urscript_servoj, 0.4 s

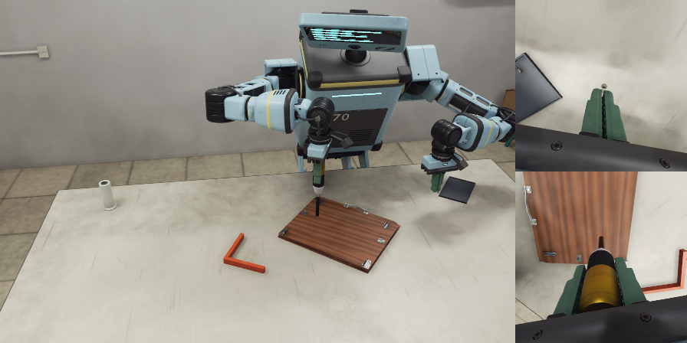R joints 130 43 -92 112 101 -92 3, 463 -183 228, 0 1 -100, 91 -41 -1, 35. L joints 76 56 -57 134 -109 102 78, 365 242 85, 0 0 -100, 15 -99 0, 2. Torso joints 392. Base. Camera 1671 -446 995, -85 6 -52, 8 100 -3
servoj([2.2652, 0.7590, -1.6021, 1.9521, 1.7549, -1.6084, 0.0468]) # right
rq_move(175) # right
servoj([1.3267, 0.9791, -0.9996, 2.3376, -1.8974, 1.7844, 1.3584]) # left
rq_move(251) # left
set_torso([0.392])
set_base([0.000, 0.000, 0.0000])

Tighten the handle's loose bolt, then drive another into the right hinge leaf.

servoj([2.2759, 0.7413, -1.5956, 1.9385, 1.7676, -1.6175, 0.0873]) # right
rq_move(198) # right
servoj([1.3255, 0.9788, -0.9893, 2.3323, -1.8851, 1.7587, 1.3175]) # left
rq_move(255) # left
set_base([0.000, 0.000, 0.0001])
